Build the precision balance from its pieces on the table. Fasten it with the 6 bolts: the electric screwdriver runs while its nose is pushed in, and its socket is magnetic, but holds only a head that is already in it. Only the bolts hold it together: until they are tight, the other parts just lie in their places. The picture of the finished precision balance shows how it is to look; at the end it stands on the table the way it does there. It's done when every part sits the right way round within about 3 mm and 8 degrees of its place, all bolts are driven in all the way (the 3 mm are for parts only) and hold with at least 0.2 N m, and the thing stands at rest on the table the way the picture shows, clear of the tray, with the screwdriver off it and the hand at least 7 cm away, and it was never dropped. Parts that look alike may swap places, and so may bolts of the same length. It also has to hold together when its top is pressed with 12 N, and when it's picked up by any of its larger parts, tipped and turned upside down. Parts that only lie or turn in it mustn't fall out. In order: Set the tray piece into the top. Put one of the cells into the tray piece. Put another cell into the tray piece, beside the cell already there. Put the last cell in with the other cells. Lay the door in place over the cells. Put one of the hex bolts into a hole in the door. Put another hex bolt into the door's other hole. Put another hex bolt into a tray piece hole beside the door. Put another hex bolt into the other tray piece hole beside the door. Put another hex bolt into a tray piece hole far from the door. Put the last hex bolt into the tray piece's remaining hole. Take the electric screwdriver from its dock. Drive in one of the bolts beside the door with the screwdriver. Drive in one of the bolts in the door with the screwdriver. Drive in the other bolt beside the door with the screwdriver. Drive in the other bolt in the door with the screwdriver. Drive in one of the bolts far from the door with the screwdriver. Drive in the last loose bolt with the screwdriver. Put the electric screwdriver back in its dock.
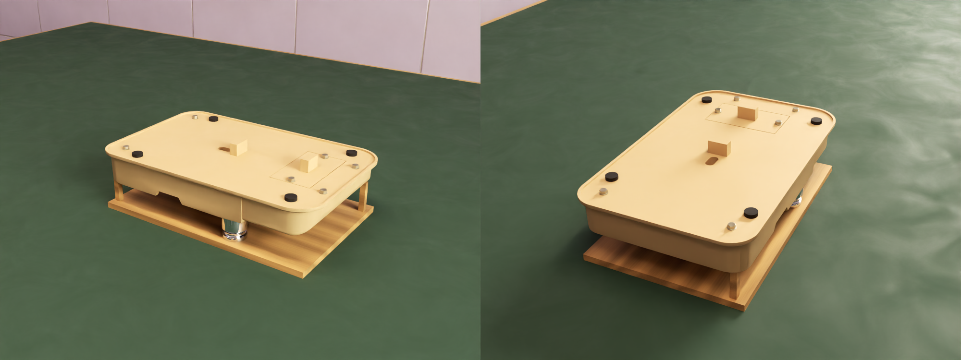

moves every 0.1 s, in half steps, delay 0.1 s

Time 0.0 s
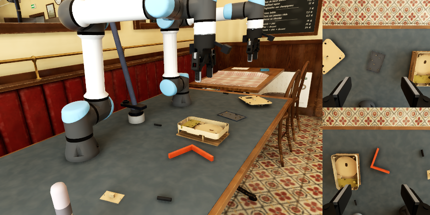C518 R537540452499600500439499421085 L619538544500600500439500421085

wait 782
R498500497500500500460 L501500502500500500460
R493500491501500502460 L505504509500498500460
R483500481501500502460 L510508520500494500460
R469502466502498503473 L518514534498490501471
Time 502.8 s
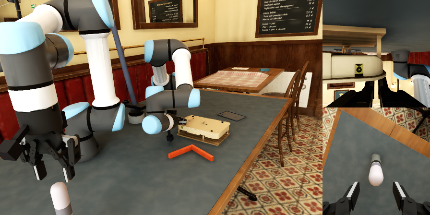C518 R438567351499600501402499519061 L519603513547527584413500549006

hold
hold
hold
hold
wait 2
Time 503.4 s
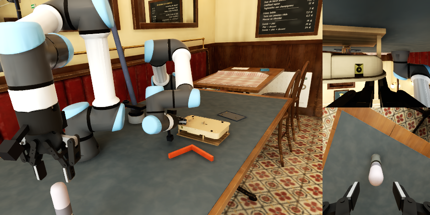C518 R438567351499600501402499519061 L519603513547527584413500549006

hold
hold
hold
hold
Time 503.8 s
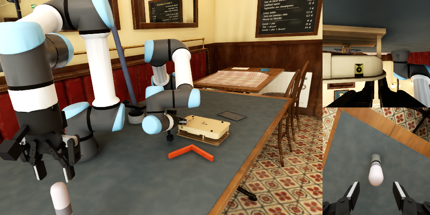C518 R438567351499600501402499519061 L519603513547527584413500549006

hold
hold
hold
hold
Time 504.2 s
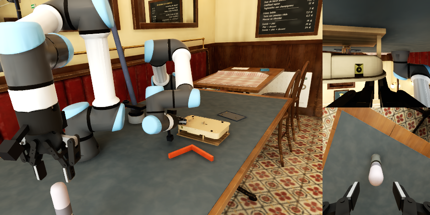C518 R438567351499600501402499519061 L519603513547527584413500549006

hold
hold
hold
hold
hold
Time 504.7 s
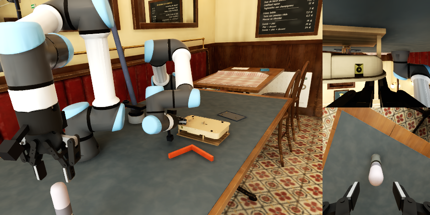C518 R438567351499600501402499519061 L519603513547527584413500549006

hold
hold
hold
hold
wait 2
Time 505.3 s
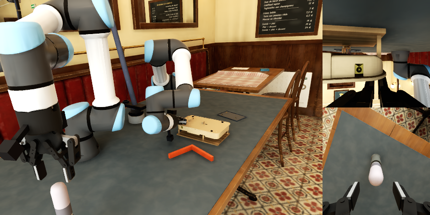C518 R438567351499600501402499519061 L519603513547527584413500549006

hold
hold
hold
hold
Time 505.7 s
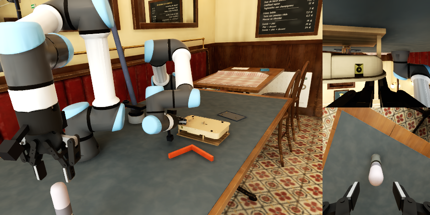C518 R438567351499600501402499519061 L519603513547527584413500549006

hold
hold
hold
hold
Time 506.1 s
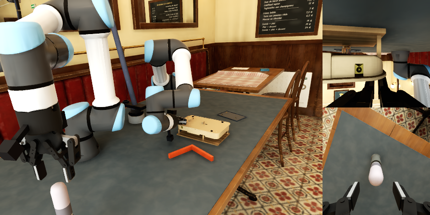C518 R438567351499600501402499519061 L519603513547527584413500549006

hold
hold
hold
hold
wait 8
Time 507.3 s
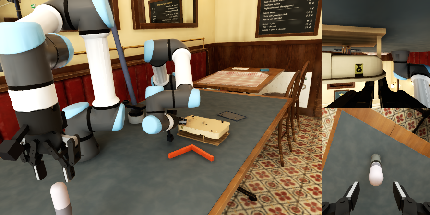C518 R438567351499600501402499519061 L519603513547527584413500549006

hold
hold
hold
hold
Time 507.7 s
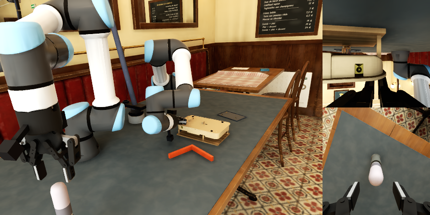C518 R438567351499600501402499519061 L519603513547527584413500549006

hold
hold
hold
hold
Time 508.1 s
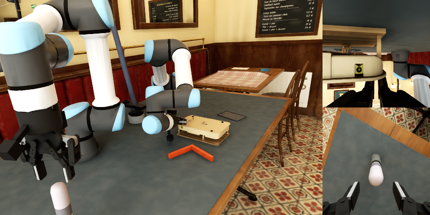C518 R438567351499600501402499519061 L519603513547527584413500549006

hold
hold
hold
hold
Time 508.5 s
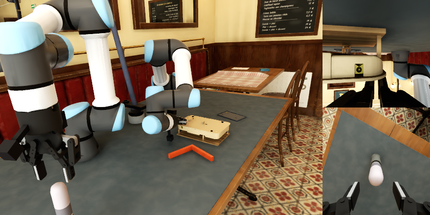C518 R438567351499600501402499519061 L519603513547527584413500549006

hold
hold
hold
hold
hold
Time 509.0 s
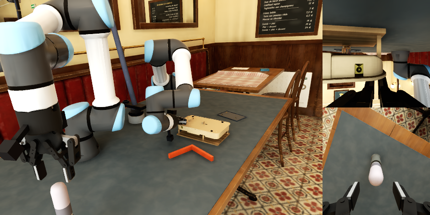C518 R438567351499600501402499519061 L519603513547527584413500549006

hold
hold
hold
hold
hold
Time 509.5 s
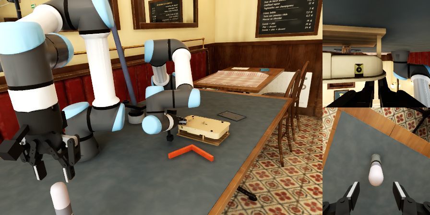C518 R438567351499600501402499519061 L519603513547527584413500549006

hold
hold
hold
hold
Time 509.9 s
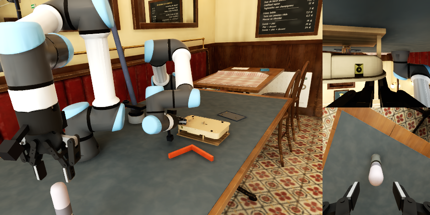C518 R438567351499600501402499519061 L519603513547527584413500549006

hold
hold
hold
hold
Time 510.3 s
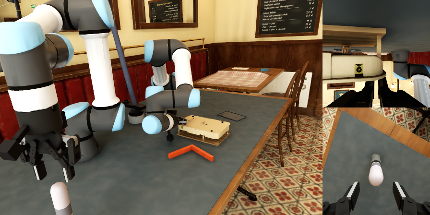C518 R438567351499600501402499519061 L519603513547527584413500549006

hold
hold
hold
hold
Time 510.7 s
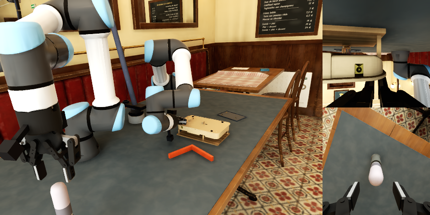C518 R438567351499600501402499519061 L519603513547527584413500549006

hold
hold
hold
hold
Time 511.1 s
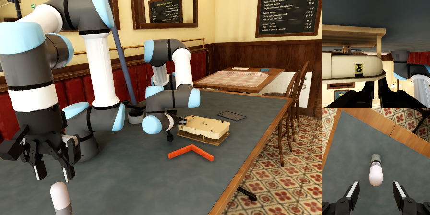C518 R438567351499600501402499519061 L519603513547527584413500549006

hold
hold
hold
hold
hold
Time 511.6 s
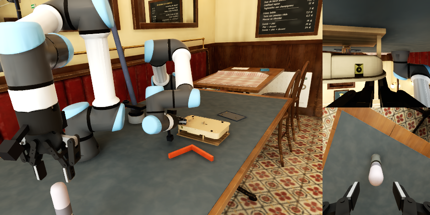C518 R438567351499600501402499519061 L519603513547527584413500549006

hold
hold
hold
hold
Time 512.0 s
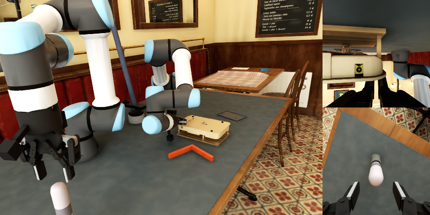C518 R438567351499600501402499519061 L519603513547527584413500549006

hold
hold
hold
hold
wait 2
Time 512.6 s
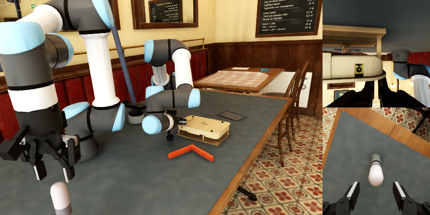C518 R438567351499600501402499519061 L519603513547527584413500549006

hold
hold
hold
hold
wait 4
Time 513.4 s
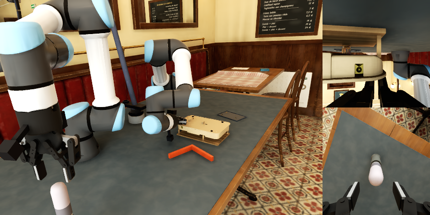C518 R438567351499600501402499519061 L519603513547527584413500549006

hold
hold
hold
hold
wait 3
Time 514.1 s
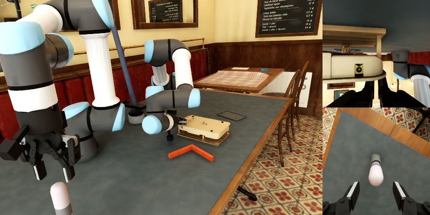C518 R438567351499600501402499519061 L519603513547527584413500549006

hold
hold
hold
hold
hold
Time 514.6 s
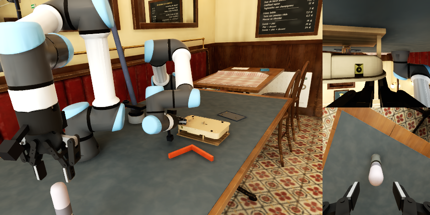C518 R438567351499600501402499519061 L519603513547527584413500549006

hold
hold
hold
hold
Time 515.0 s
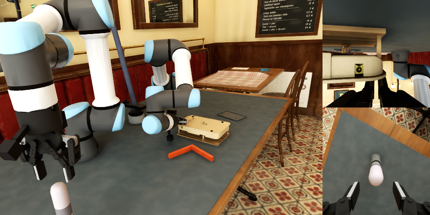C518 R438567351499600501402499519061 L519603513547527584413500549006

hold
L500500500500500500514
L500500500500500500505
hold
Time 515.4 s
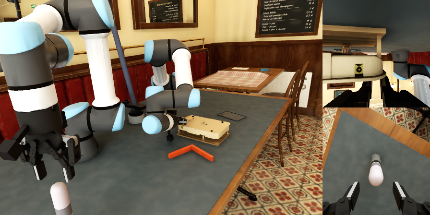C518 R438567351499600501402499519061 L519603513547527584413500549021

hold
L500496500
L500488500
L501480502498500501511
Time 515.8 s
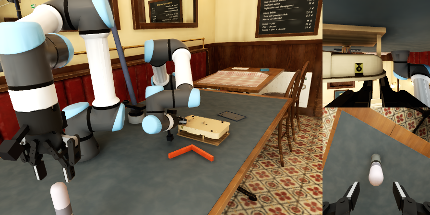C518 R438567351499600501402499519061 L519602513547527584413500549011

L509468505497500502500
L526464510491502505500
L549470520482502509500
L569478530474504515500
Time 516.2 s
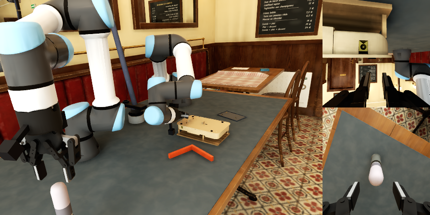C518 R438567351499600501402499519061 L523596514547533582413500550022

L578486536469506519500
L581488539469506519500
L583490539467506520500
L577494537467506520500
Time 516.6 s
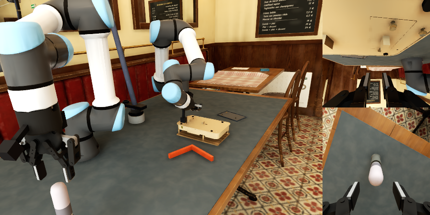C518 R438567351500600501402499519061 L540593523543555571415499552022

L581496539466506518500
L585500538465506520500
L585506538466506521500
L581512539469506522500
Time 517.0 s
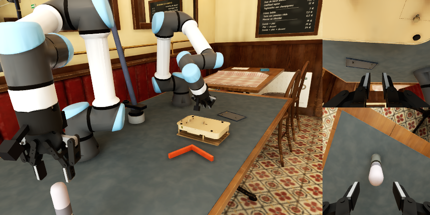C518 R438567351500600501402499519061 L558592531535576554416500555022

L581516539469506519500
L581520539469506519500
L579524537469506519500
L580528534470506520500
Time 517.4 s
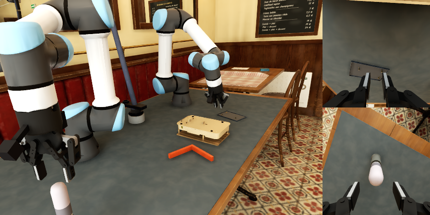C518 R438567351500600501402499519061 L576596540524591534419499558022

L577532531472504519500
L578534533472504519500
L575536535472506519500
L567534531473504518500
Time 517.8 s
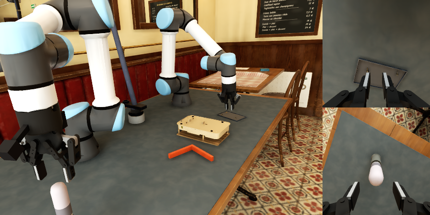C518 R438567351500600501402499519061 L593604547509599514421499561022

L552532525480502513500
L536530517487502510500
L517524509
L506516501
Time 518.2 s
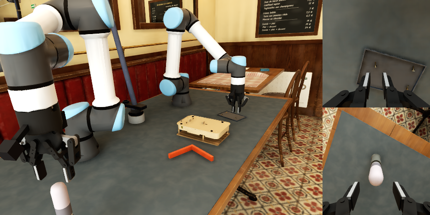C518 R438567351499600501402499519061 L604610552499600501422499563022

L502508499499500498500
L500502500
hold
hold
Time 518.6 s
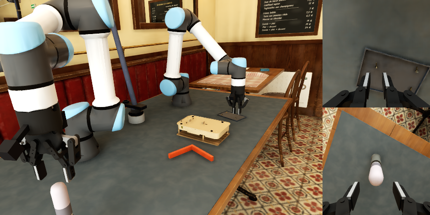C518 R438567351499600501402499519061 L604612552500600500422500563022

hold
hold
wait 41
L500500500500500500488
L500506500500498500500
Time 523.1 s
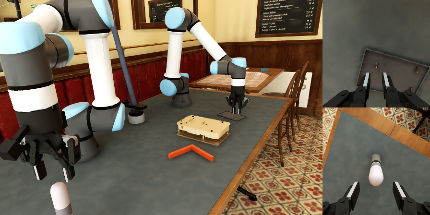C518 R438567351499600501402499519061 L604612552500600500422500563022

L497514500502496499500
L497520500502494499500
L499522498
L499520498500498500500
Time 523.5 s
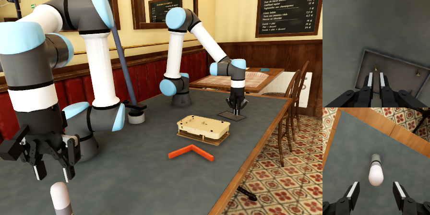C518 R438567351499600501402499519061 L603615552500600501420500560010

L499516498
L500510500
L500506500500500500490
hold
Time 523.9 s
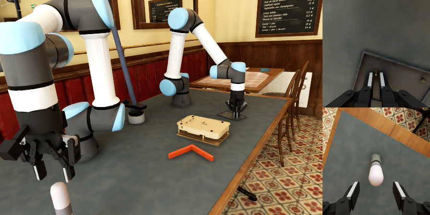C518 R438567351499600501402499519061 L603618552500600501420500560010

L500496500
L500502500
hold
hold
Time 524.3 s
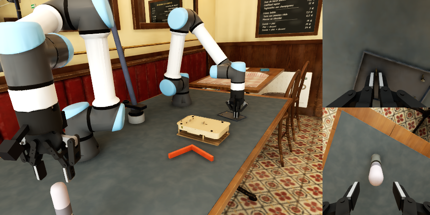C518 R438567351499600501402499519061 L603618552500600501420500560006

hold
hold
hold
hold
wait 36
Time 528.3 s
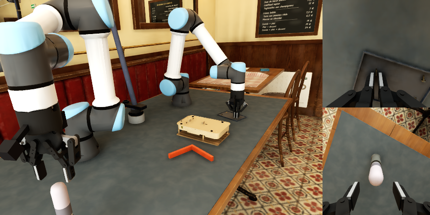C518 R438567351499600501402499519061 L603618552500600501420500560006

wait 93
L500496500
L500488500
L494474499502502499500
L488462497503504498500
L469460489511510491500
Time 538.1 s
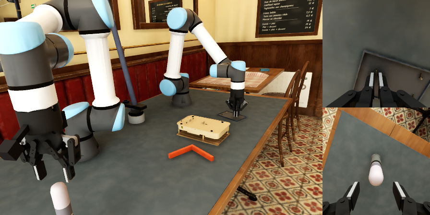C518 R438567351499600501402499519061 L603615552501600501420500560006

L445468482521518484500
L427476478526524478500
R500500500 L418480475528528474500
L415482472526528472500
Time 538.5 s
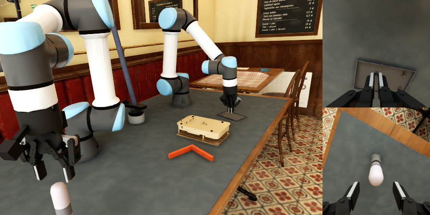C518 R438567351499600501402499519061 L592608549513598513428500570006

L420482471524528472500
L421482473522528470500
L419480474521528468500
L418480472518526468500
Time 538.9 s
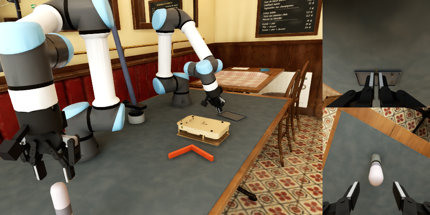C518 R438567351499600501402499519061 L574604542539589525445500584006

L418480470517526467500
L418482470516528465500
L420482471514528466500
L422482472512528466500
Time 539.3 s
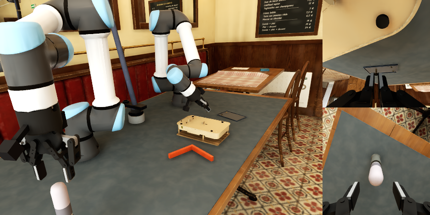C518 R438567351499600501402499519061 L555599536565571525464500593006

L422482472510528464500
L421482473509526463500
L423484476505526464500
L441498480504520472500
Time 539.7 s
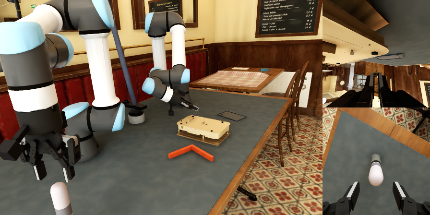C518 R438567351499600501402499519061 L538595530586549514484500599006

L463516485502512483500
L485524494501504492500
L496520498
L500514500
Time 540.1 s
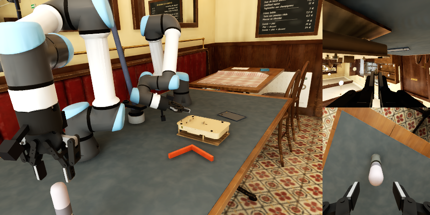C518 R438567351499600501402499519061 L529596526594535505495500600006

hold
hold
hold
hold
hold
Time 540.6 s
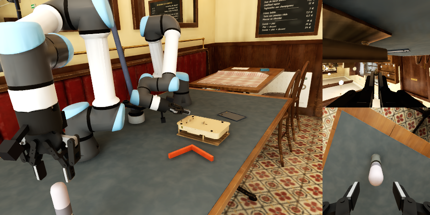C518 R438567351499600501402499519061 L529598526593535505495500600006

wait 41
L499504498
L499508498501502502500
L497510500
L497510500
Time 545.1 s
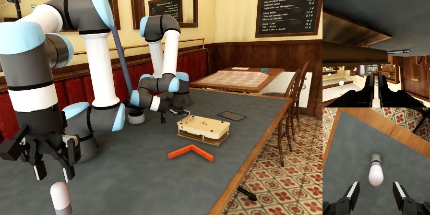C518 R438567351499600501402499519061 L528599526593536504496499600006

L498510501
L500508500
L499506498
hold
